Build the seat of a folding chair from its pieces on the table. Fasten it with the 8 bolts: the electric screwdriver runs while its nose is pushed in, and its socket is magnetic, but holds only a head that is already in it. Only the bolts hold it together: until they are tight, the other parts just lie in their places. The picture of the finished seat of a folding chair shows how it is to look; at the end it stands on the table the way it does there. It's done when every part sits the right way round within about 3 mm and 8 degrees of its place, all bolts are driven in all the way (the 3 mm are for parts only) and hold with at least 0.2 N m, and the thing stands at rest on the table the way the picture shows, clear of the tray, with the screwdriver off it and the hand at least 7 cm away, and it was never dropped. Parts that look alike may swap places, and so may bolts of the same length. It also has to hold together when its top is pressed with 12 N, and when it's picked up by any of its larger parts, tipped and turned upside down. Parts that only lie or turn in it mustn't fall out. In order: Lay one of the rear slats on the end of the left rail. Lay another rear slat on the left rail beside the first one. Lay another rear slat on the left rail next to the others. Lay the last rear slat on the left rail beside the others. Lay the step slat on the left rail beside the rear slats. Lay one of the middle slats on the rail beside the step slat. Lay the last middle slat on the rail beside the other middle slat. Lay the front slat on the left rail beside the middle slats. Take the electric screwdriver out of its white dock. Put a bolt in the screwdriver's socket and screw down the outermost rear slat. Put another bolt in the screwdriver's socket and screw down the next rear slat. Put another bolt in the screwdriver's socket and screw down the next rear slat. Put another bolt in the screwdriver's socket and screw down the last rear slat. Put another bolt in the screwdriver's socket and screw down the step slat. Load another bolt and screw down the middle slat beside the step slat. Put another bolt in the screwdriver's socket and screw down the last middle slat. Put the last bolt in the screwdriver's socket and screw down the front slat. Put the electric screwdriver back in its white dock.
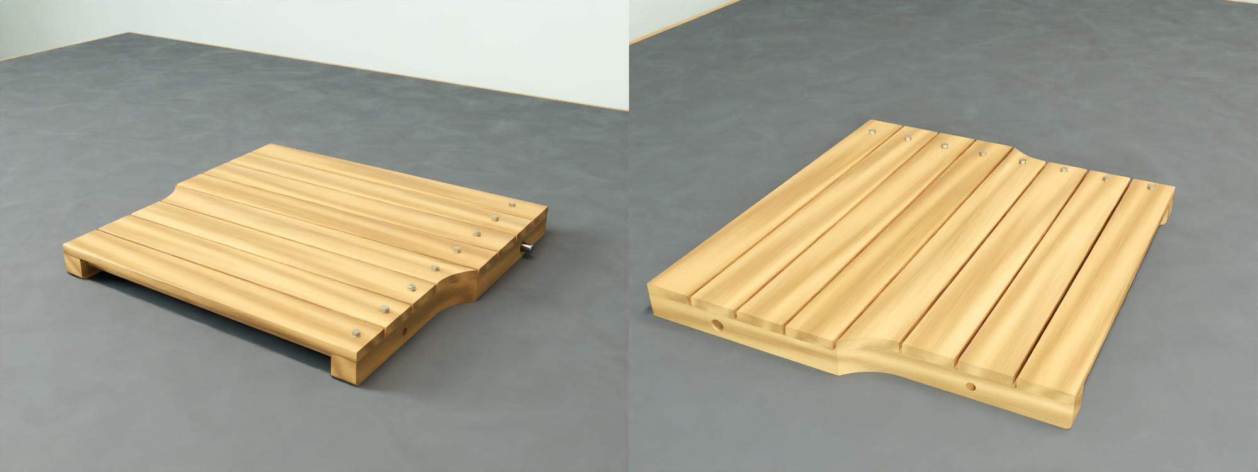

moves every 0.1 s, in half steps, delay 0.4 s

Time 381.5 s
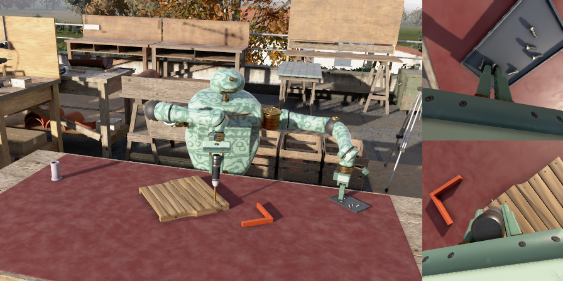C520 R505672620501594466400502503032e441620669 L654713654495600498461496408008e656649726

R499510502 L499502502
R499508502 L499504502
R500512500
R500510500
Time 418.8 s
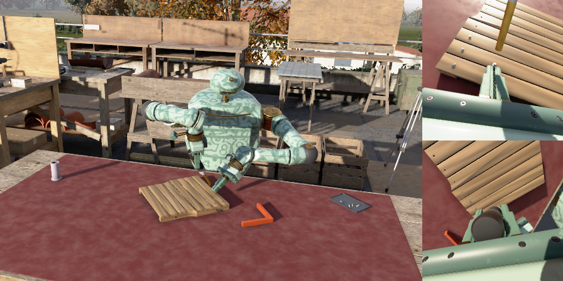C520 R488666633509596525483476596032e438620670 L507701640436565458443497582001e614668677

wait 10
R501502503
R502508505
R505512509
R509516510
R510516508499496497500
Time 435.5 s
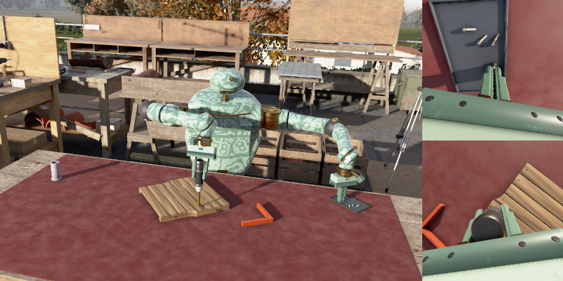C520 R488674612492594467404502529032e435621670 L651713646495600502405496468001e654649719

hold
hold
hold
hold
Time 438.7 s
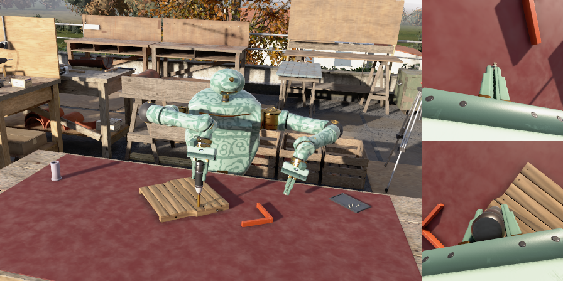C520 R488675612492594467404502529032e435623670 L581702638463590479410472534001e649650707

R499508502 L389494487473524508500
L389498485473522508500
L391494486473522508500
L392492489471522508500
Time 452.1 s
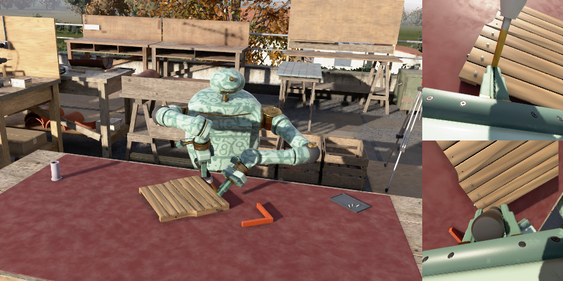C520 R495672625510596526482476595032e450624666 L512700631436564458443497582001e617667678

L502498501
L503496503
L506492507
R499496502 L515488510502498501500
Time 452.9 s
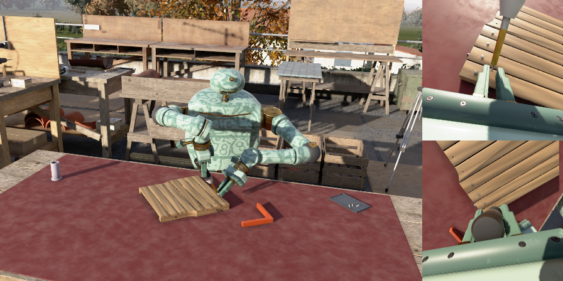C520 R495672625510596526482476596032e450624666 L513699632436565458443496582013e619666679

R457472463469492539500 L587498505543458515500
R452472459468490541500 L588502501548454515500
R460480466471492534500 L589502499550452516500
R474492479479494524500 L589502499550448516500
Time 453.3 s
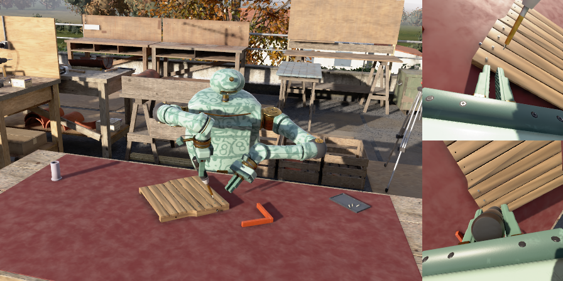C520 R488669619491599511482488598032e452620667 L530696634439569460428474565011e629662685

R485502490490496513500 L591504500549446513500
R494506498 L591504500545446512500
R499506502 L591504500545444512500
R501500503498500499500 L591504498544442509500
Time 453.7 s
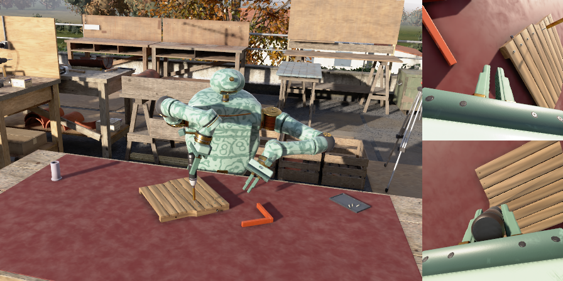C520 R481666612469595491477501597032e454615669 L550698634445575465417448520011e639658694

L592504496542442508500
L592504496540440508500e521476528
L592502501538438507500
L590500502536438506500
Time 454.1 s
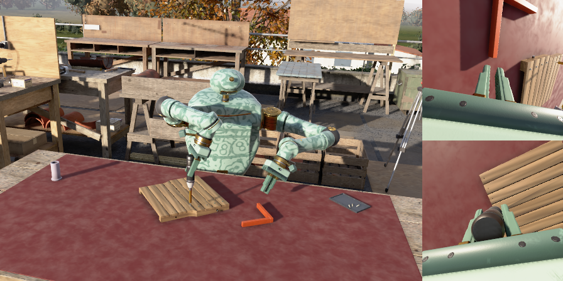C520 R480668612468594490477502597032e453615669 L571700634452582469425443467011e646653702

L590502502535438503500
L588502501533438503500
L590502502532436502500
L592504503530436499500
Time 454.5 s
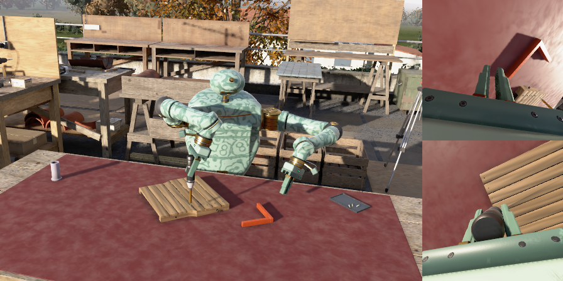C520 R480668612468594491477502597032e453615669 L589701635459587472450453427011e650649709

L592504501527434498500
L592502501525432497500
L591502500525432497500e499486502
L591500498523432496500
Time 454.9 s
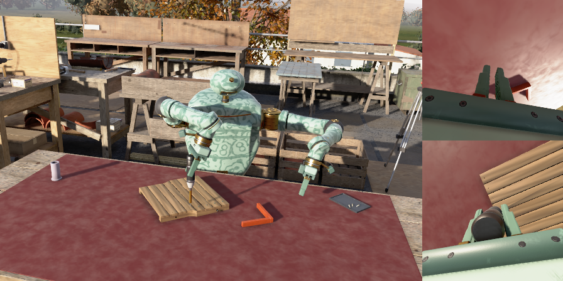C520 R480668612468594491477502597032e453615669 L608702637470593477493474404011e652647712

L592502501520432493500
L592504501519434490500
L593502499517432490500
L589504499515432491500
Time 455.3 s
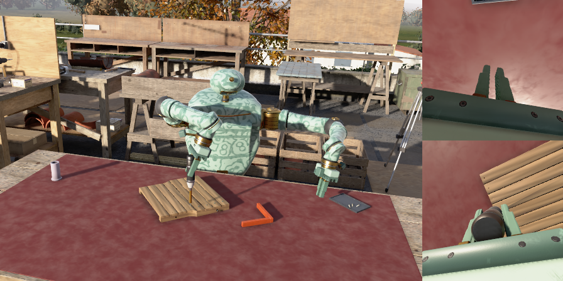C520 R480668612468594490477502597032e453615669 L630702638483597483549493413011e652645713

L580510500513440490500
L567514499511450489500
L549520501506462491500
L530522501502476494500
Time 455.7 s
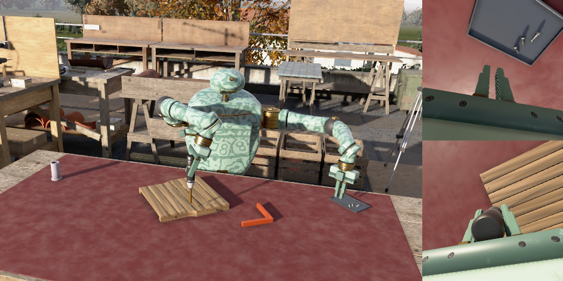C520 R480668612468594490477502597032e453615669 L647703638495599490582499443011e651644711

L516520502501490496500
L506514502
hold
L499500502
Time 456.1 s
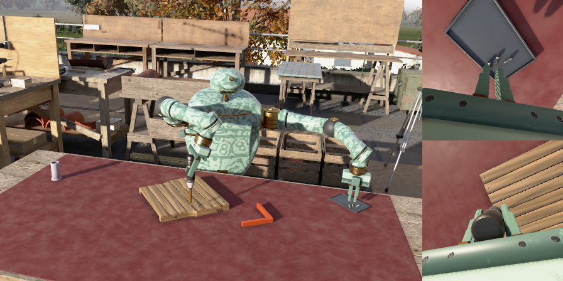C520 R480668612468594491477502597032e453615669 L658707638502600495595497470011e649645707

hold
hold
hold
hold
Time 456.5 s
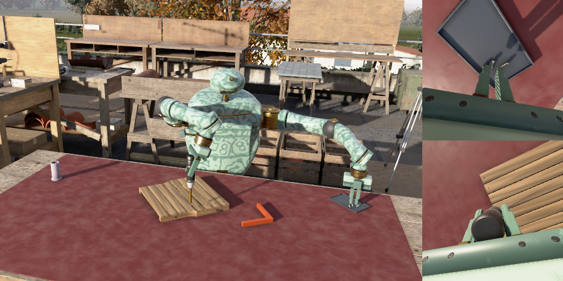C520 R480668612468594491477502597032e453615669 L658709638503600495595496470011e649646707

hold
hold
hold
hold
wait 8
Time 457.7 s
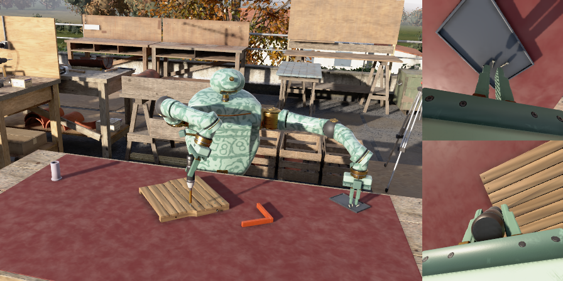C520 R480668612468594491477502597032e453615669 L658709638503600495595496470011e649646707

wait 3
R499498502 L499500502500498500500
R499502504 L499502502
R499506504 L497506501500496500500
R501508503 L498510499500494500500
R501508503 L498514499500494500500e499498497
R499508502 L498512499500496500500
R497506501 L499508502500496500500
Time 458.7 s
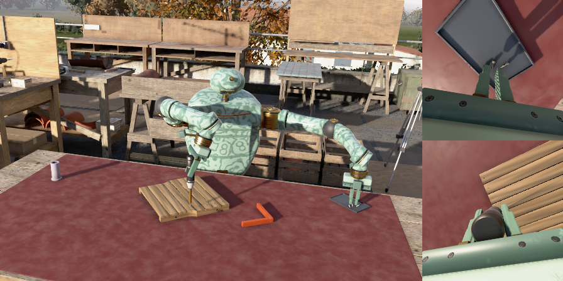C520 R480669612468594490477502597032e453616669 L658710638503600496596496472011e649646707

R500502500
L501508503
R500504500
hold
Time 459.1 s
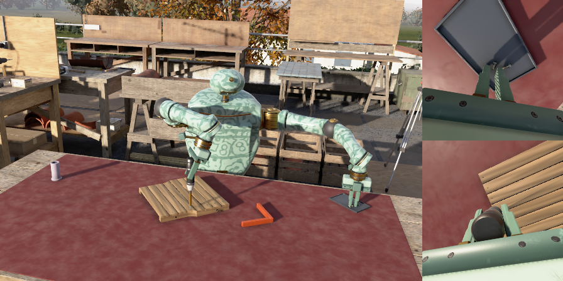C520 R480671613468594490477502597032e452617668 L658711638503600496597496476011e649646706

hold
hold
hold
hold
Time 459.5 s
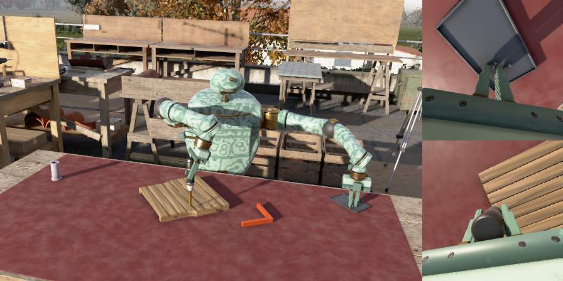C520 R480671613468594490477502597032e452617668 L658711638503600496597496476011e649646706

hold
hold
hold
hold
hold
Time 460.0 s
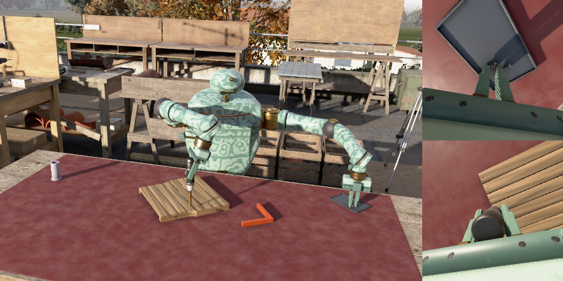C520 R480671613468594490477502597032e452617668 L658711638503600496597496476011e649646706

hold
R500502500
R500498500
R501492498
R501492498499502502500
R502494501499506502500
R502498501500506500500
R500502500
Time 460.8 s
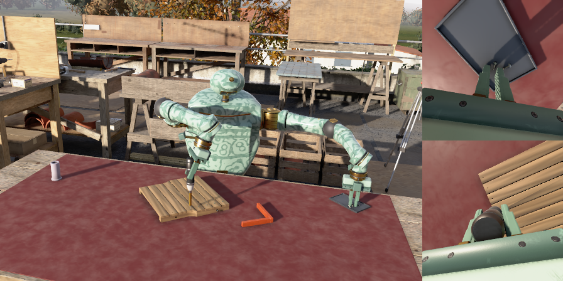C520 R480671612468594491477502597032e452617668 L658711638503600496597496476011e649646706

R500504500
R501504503
hold
hold
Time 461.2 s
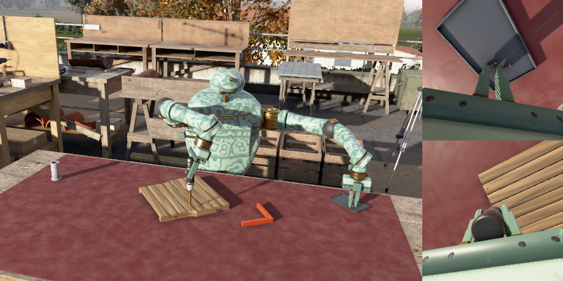C520 R480671612468594491480502598032e453617668 L658711638503600496597496476011e649646706

hold
hold
hold
hold
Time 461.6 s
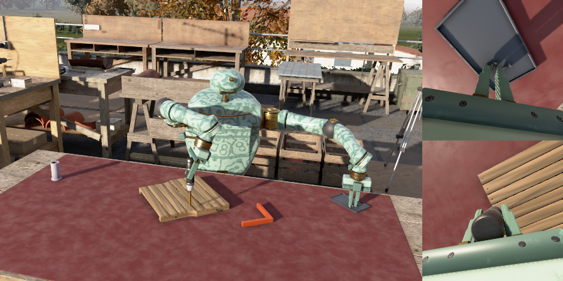C520 R480671613467594491480503598032e453617668 L658711638503600495597496476011e649646706

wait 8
R504502501
R506500502
R506500502
R504500501
R502498501
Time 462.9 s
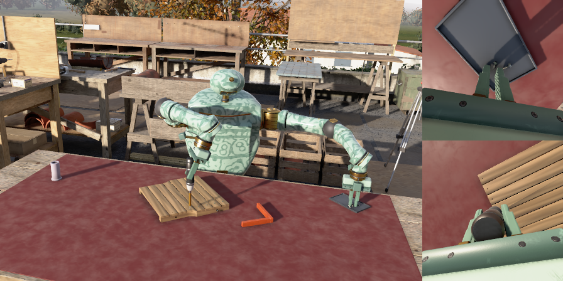C520 R480671613467594491480503598032e453617668 L658711638503600495597496476011e649646706

R500498500
hold
hold
R500498500
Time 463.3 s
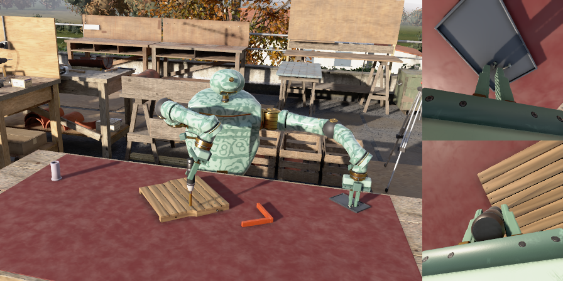C520 R481671613467594491480502598032e453617668 L658711638503600496597496476011e649646706

hold
hold
R501498503
hold
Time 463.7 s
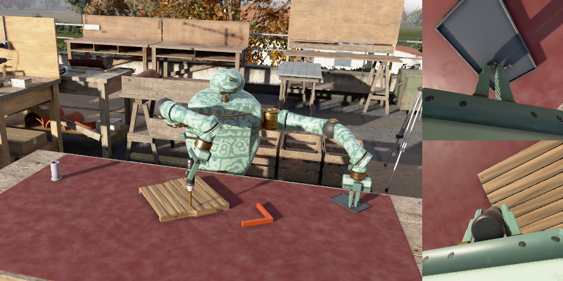C520 R480671613467594491480502598032e453617668 L658711638503600496597496476011e649646706

hold
hold
hold
hold
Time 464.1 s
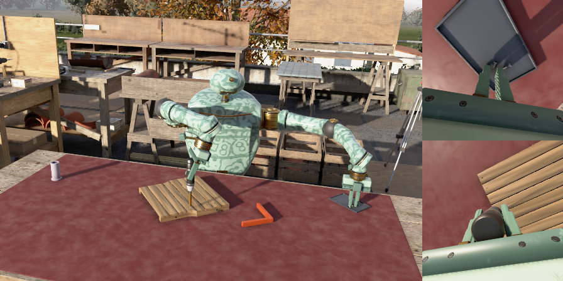C520 R480672613467594491480502598032e453617668 L658711638503600496597496476011e649646706

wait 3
R502498501 L501504503
R502502501 L501490503
R502506501 L501484503
R501508503 L499486502
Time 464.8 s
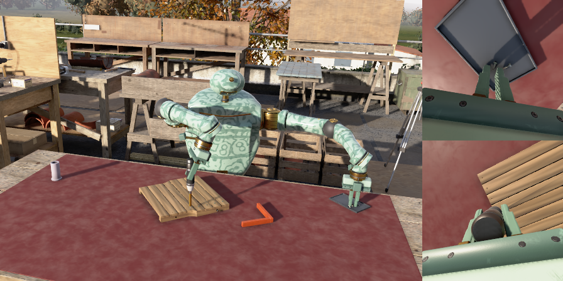C520 R480672613467594491480502598032e453617668 L658711637503600496597496476011e649646706

R501508503
R499510502
R500512500
R500510500
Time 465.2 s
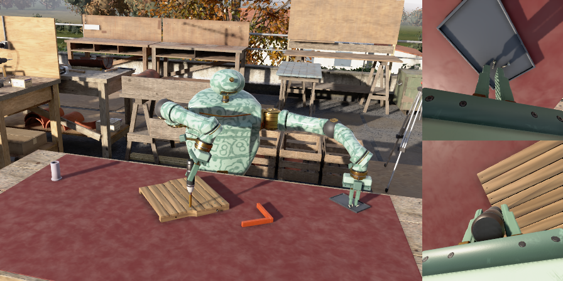C520 R480673613467594491480502598032e453618668 L658709638503600496597496476011e649645707

hold
R499508502
hold
hold
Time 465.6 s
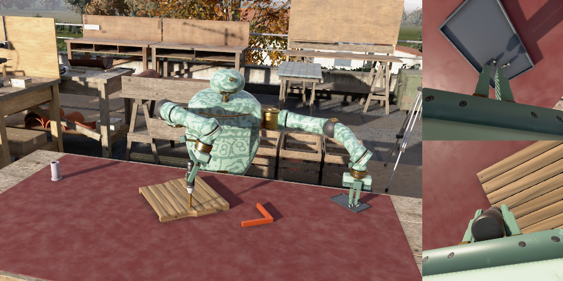C520 R480674613467594491480502598032e453618668 L658709638503600496597496476011e649645707

hold
hold
hold
L499498502
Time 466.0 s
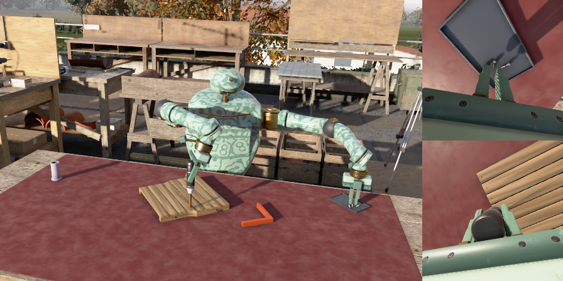C520 R480674613467594491480503598032e453619668 L658709638503600496597496476011e649645707

L499490502
L502482501500502500500
L502472501500506500500
L502468501500514500500
